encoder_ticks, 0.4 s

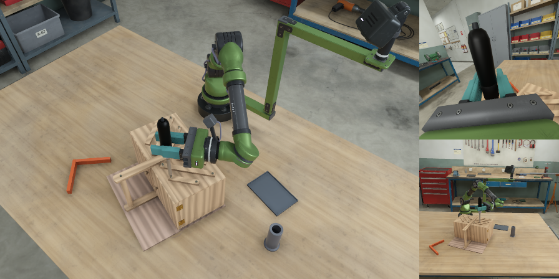R joints -44 38 2 79 -131 130 -109, 465 168 1084, 51 -86 0, -86 -51 -1, 34. Camera 813 622 1745, -50 -41 -76, -63 77 0
1547,2484,2066,2946,558,3527,810,34

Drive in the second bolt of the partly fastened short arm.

1547,2488,2068,2951,559,3527,820,0
